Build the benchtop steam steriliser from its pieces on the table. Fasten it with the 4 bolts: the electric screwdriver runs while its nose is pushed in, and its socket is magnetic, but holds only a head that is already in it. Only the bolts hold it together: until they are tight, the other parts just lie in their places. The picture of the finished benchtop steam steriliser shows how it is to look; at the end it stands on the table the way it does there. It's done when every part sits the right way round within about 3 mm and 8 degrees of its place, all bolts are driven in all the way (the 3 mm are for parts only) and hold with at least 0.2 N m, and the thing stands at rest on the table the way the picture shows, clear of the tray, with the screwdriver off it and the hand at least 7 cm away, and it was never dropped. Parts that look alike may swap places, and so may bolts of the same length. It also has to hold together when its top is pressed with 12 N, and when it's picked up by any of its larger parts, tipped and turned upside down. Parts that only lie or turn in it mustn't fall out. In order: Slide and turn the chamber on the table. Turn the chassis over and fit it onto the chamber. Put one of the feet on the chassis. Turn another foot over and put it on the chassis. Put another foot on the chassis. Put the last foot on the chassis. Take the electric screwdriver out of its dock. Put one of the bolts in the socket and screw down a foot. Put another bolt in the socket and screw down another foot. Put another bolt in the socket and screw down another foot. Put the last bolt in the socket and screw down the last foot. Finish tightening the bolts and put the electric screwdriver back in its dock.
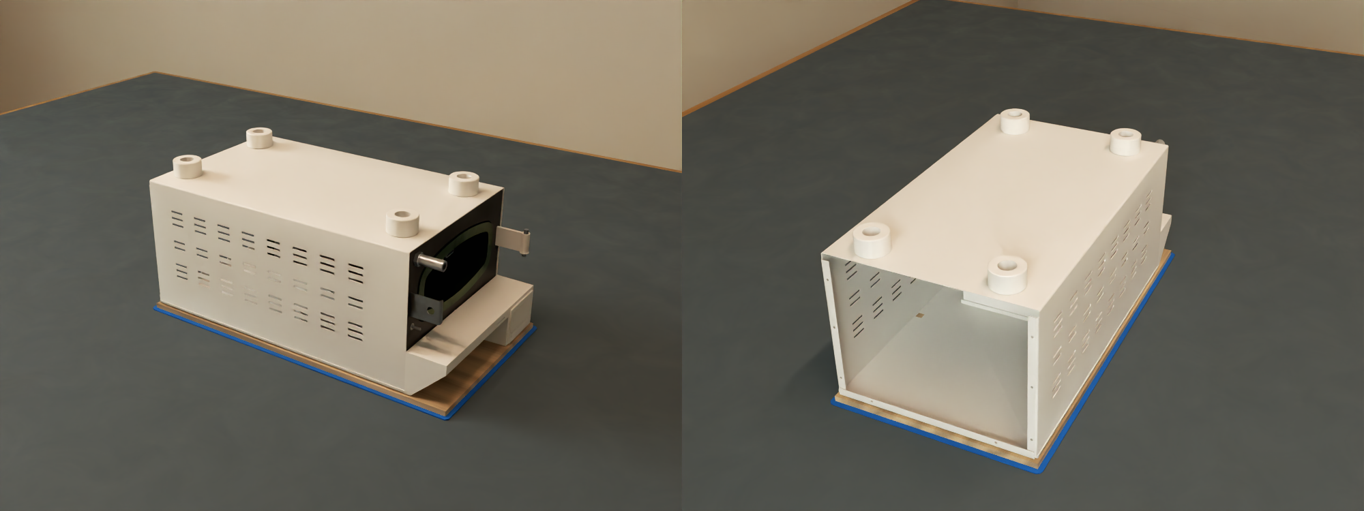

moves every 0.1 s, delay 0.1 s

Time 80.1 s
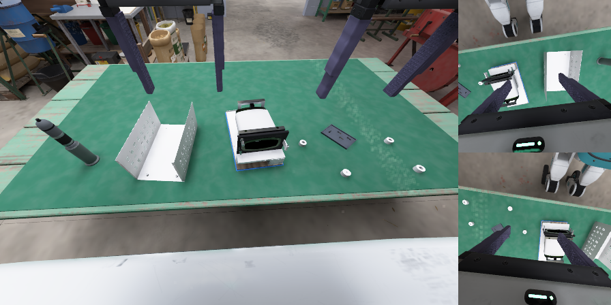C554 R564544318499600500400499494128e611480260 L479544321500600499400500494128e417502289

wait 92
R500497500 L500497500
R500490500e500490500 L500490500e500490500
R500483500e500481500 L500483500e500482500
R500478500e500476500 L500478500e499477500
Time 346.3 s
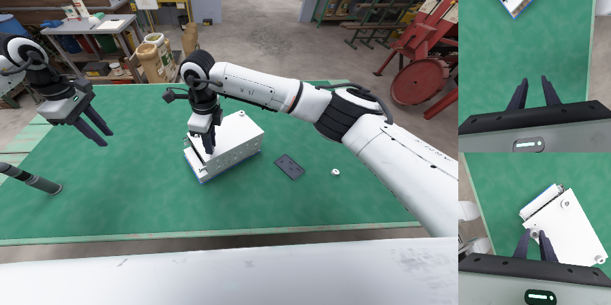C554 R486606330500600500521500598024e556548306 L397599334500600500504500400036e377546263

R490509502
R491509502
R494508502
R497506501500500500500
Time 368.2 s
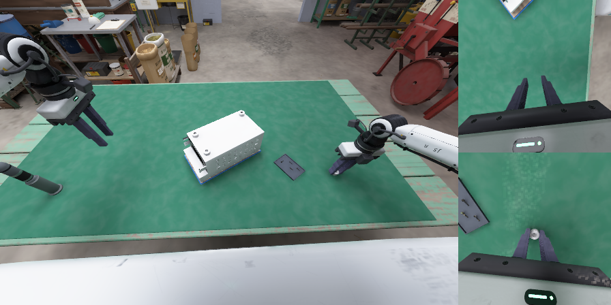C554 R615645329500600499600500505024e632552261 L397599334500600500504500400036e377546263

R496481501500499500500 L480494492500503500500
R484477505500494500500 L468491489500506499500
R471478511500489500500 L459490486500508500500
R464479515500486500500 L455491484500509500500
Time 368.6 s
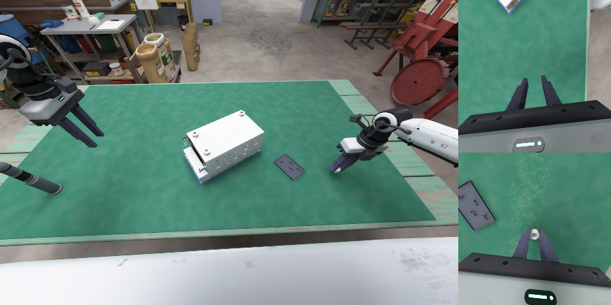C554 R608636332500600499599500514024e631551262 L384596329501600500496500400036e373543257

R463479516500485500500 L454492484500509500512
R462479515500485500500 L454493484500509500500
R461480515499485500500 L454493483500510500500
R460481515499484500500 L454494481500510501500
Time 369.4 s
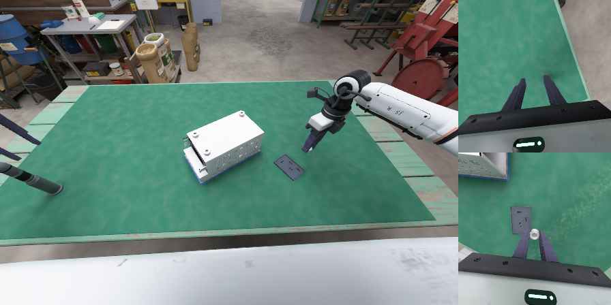C554 R576619344500600499583501555024e616551284 L346591314502600500468501405048e368538245

R461479516501485500500 L459498485500510501500
R460481514501485500500 L468500488499509501500
R458484514500485500500 L478502492499506501500
R458487515500486500500 L488502497500503501500
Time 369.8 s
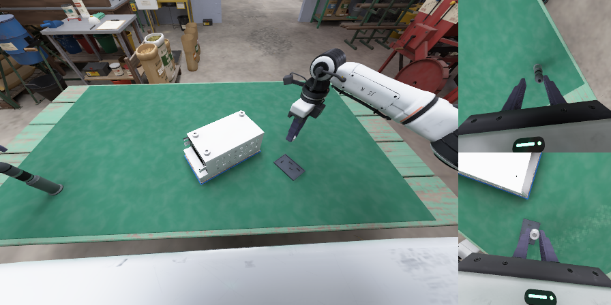C554 R558610351501600499568500573024e603549295 L330590308502600499455500410048e369537247

R458490516501487500500
R460494516501488500500
R463497515500489501500
R471498513500492501500 L500501500
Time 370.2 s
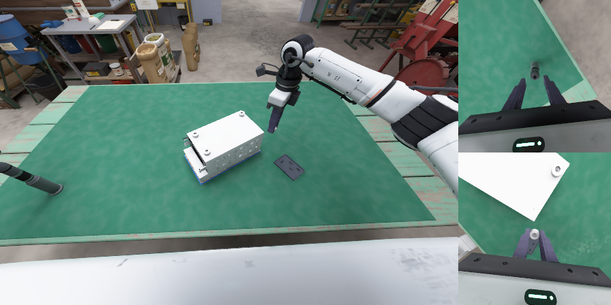C554 R540606357501600499552500585024e587547303 L327590308501600500454500411048e369537247

R481499509501495500500
R490500504501497500500
hold
hold
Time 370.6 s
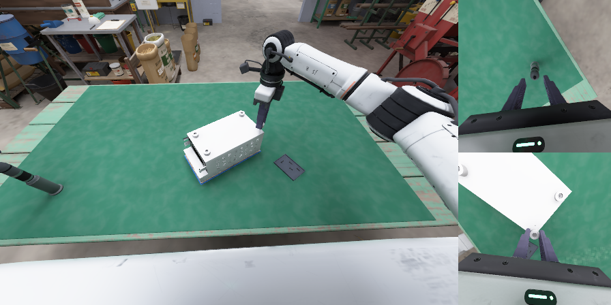C554 R532606360500600499546500589024e581546304 L327591308501600500454500411048e369537247

hold
hold
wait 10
R499501501
R496505503
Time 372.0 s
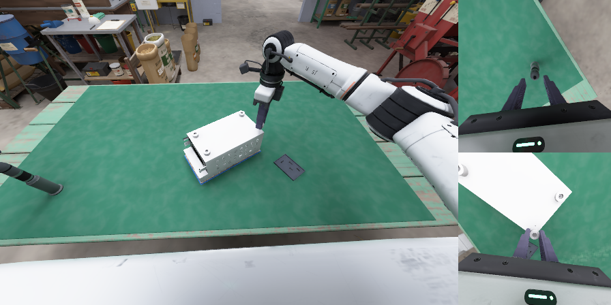C554 R532606360500600499546500589024e581546304 L328591308501600500454500411048e369537247

R493510504
R493511503
R495509502
R498507501
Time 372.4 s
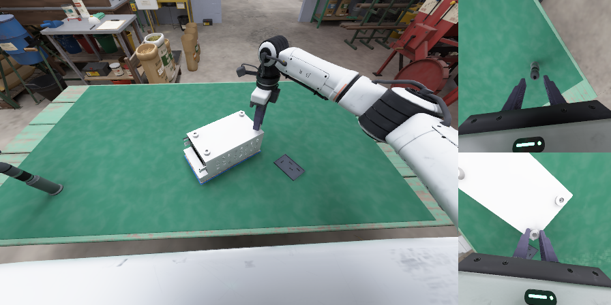C554 R530610362500600499546501589024e578547305 L328591308501600500454500411048e369537247

R499506501
R499504500
R499503499
hold
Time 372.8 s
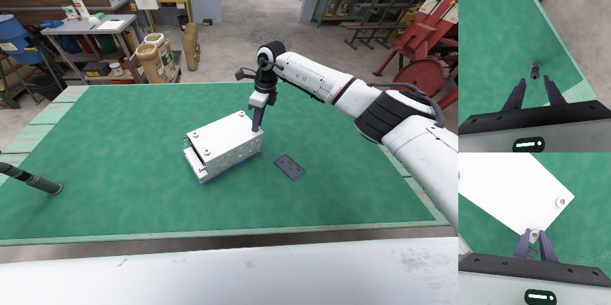C554 R529612362500600500546500589024e578548305 L328591308501600500454500411048e369537247

hold
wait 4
R500502500500500500515
R500502500500500500512
hold
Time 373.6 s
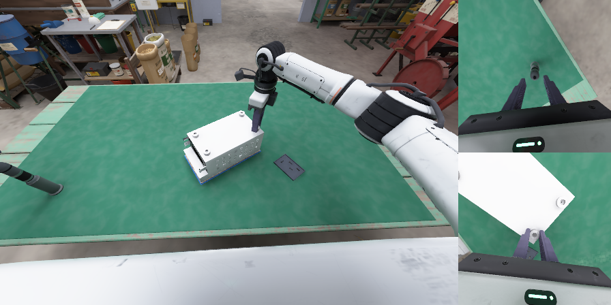C554 R529613362501600500546500589039e578548305 L328591308501600500454500411048e369537247

hold
hold
hold
hold
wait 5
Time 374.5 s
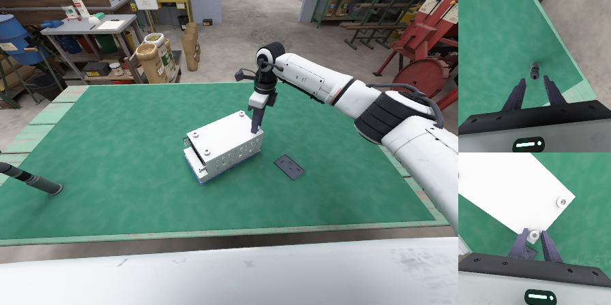C554 R529613362500600500546500589036e578548305 L328591308501600500454500411048e369537247

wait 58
L500505500
L501514499
L502522498
L502525499
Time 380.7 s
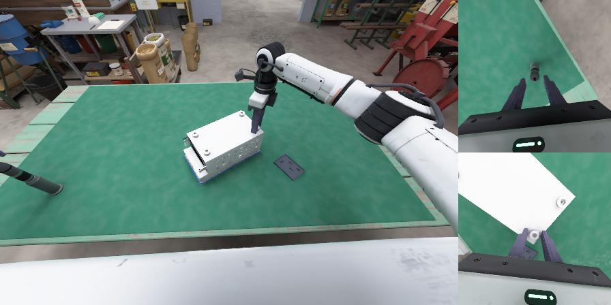C554 R529613362500600500546500589036e578548305 L328596307501600500454500411048e368538245

L501525499
L500525499
L499525499
L500525500
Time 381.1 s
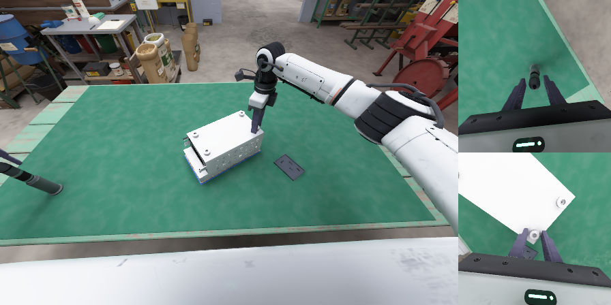C554 R529613362500600500546500589036e578548305 L328608307501600499454500411048e368541244

L500524500
L500524500
L501522500
L501519500
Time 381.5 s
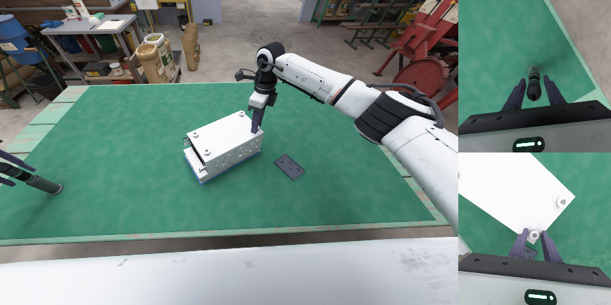C554 R529613362500600500546500589036e578548305 L328618307501600500454500411048e369545245

L500512500
hold
L500501500
hold
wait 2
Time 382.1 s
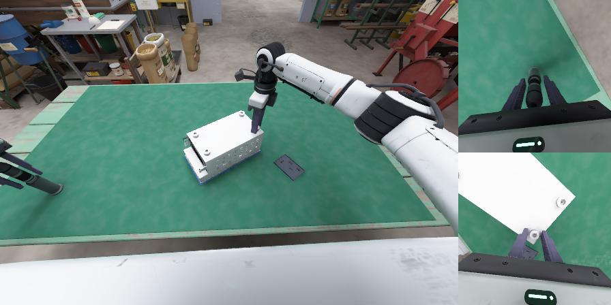C554 R529613362500600500546500589036e578548305 L328622307501600500454500411048e369546245

hold
L499500500500500501460
L499500500500500500460
L500500500500500500460
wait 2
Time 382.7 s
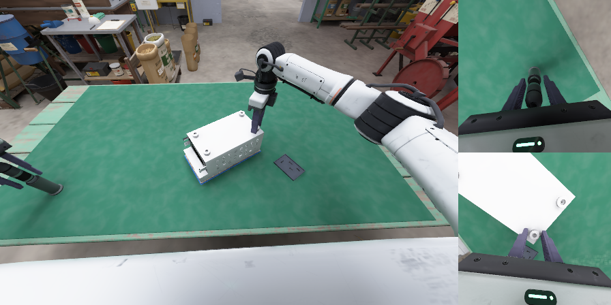C554 R529613362500600500546500589036e578548305 L328621307501600500454500411038e369546245

L500500499500500500470
hold
hold
hold
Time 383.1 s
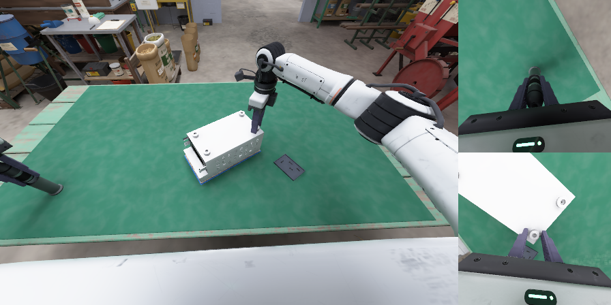C554 R529613362500600500546500589036e578548305 L328621307500600500454500411030e369546245

hold
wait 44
R501493499 L500494499
R503483498500499500500 L500484499
R515482492500495500500 L500475500
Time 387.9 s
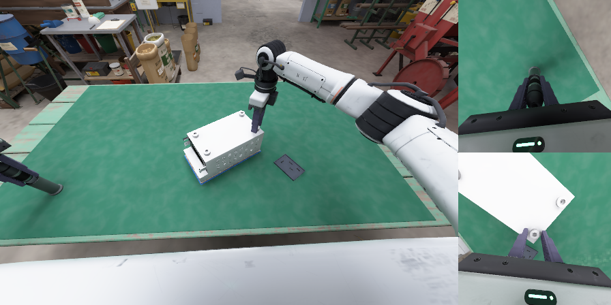C554 R530609361500600500545500589036e579547305 L328619306500600499454500411030e369544244

R531491483500491500473 L500469502
R541504479499488500500 L501468502
R542514478499487500500 L501469501
R541519478499487500500 L500471500
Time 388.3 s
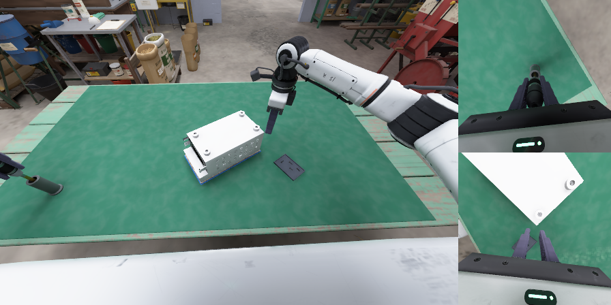C554 R545610353501600500530500595009e596548299 L328605307500600500454500411030e368541244

R541519478499487500500 L500470499
R542518477500487500500 L499468499
R542518476500487500500 L500467500
R539520478499488500500 L501471500
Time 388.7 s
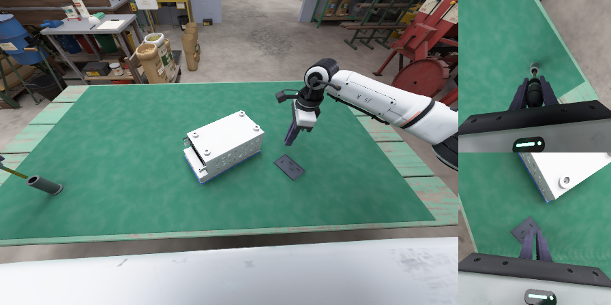C554 R564618343500600501510499599009e613551287 L328592307501600500454500411030e368537245

R534522481499489500500 L500478500
R526520486499491500500 L500487501
R518516490500494500500 L500494501
R509510494500497500500
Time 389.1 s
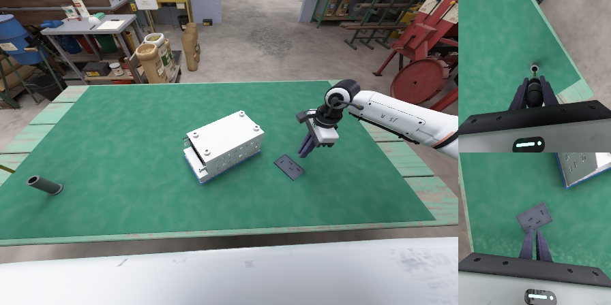C554 R576627337500600500496500600009e622552278 L328585307500600500454500411030e369535247

hold
hold
R501500500
hold
hold
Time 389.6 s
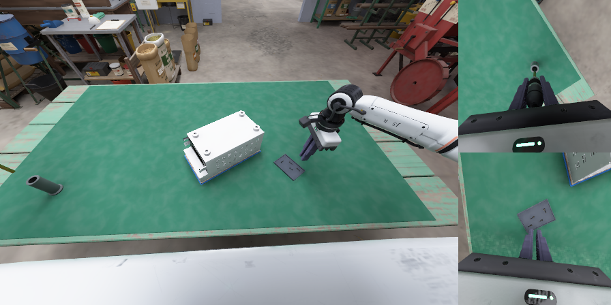C554 R577627336500600500496500600009e622552277 L328585307500600500454500411030e369535247

hold
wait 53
R498502501500497500500
R495504503500493500500
R492507504500489500500
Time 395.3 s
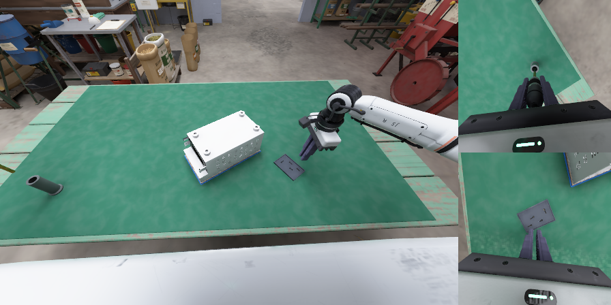C554 R576628337500600500491500600009e621552278 L328585307500600500454500411030e369535247

R490509505500485500500
R489509507500483500500
R487509508500483500500
R487510508500483500500
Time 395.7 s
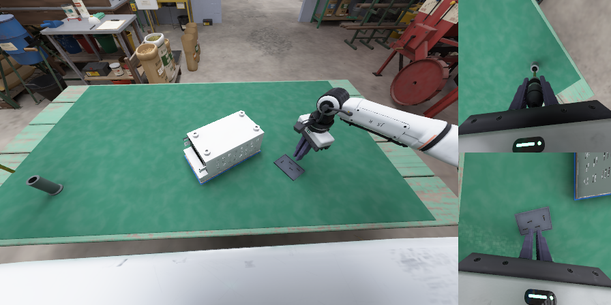C554 R571632340500600500467500594009e617554282 L328585307500600500454500411030e369535247

R488510507500482500500
R489509507501483500500
R489508507501484500500
R491507505500487500500
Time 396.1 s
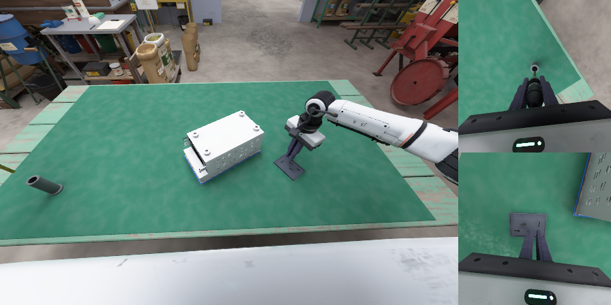C554 R566636343500600500443500582009e612556286 L328585307500600500454500411030e369535247

R494505504500491500500
R497502502500495500500
R499501501
R500500500
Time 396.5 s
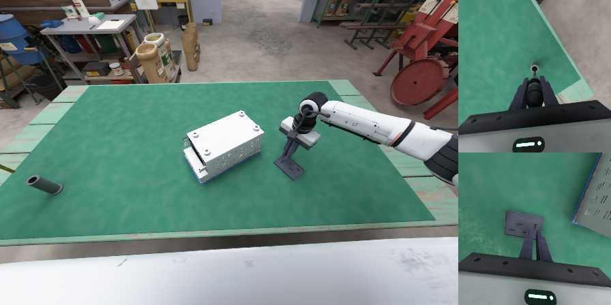C554 R564638344500600500436500577009e610557287 L328585307500600500454500411030e369535247

hold
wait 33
R500501500
R500503500
R500505500500501500500
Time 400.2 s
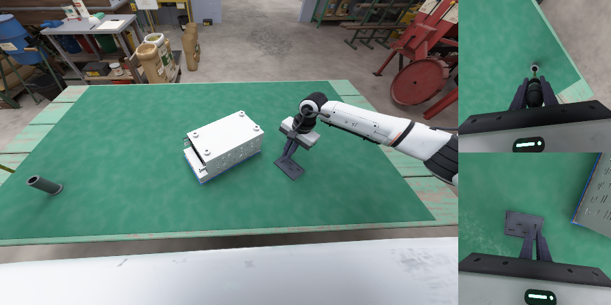C554 R564638344500600500436500577009e610557287 L328585307500600500454500411030e369535247

R500506500
R501506500
R501505500
R500505500
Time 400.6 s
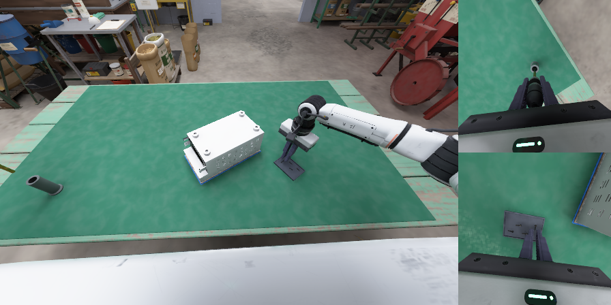C554 R564641344500600500437500577009e610558287 L328585307500600500454500411030e369535247

R500505500501501500500
R500504500
R500504500
R500505500
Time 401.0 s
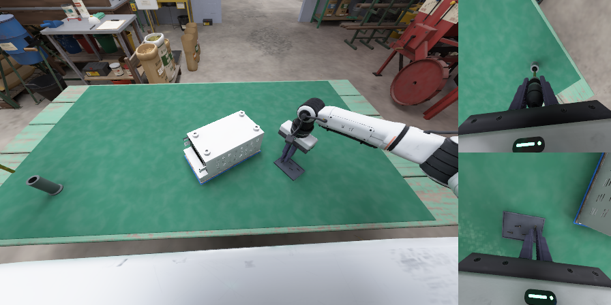C554 R564643344500600500437500578009e609559287 L328585307500600500454500411030e369535247

R500505500
R499505500
R499504500
R500502500
